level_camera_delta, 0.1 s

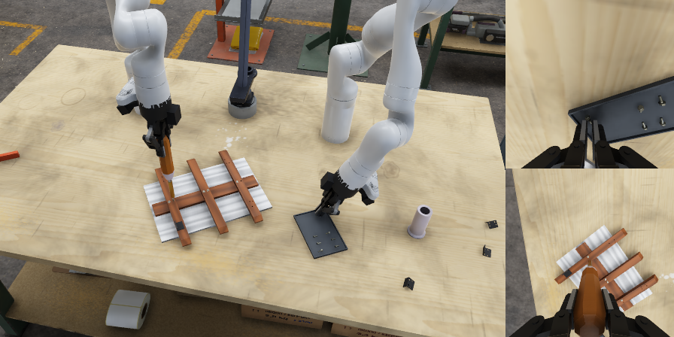R -220 772 848, 1 100 -1, 26 1 97, 30. L 194 980 815, -40 92 5, -11 0 -99, 6. Camera 1014, 0 71 70, 100 0 0

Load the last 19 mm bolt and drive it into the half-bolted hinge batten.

R500502500500500500470 L502500498500500500502
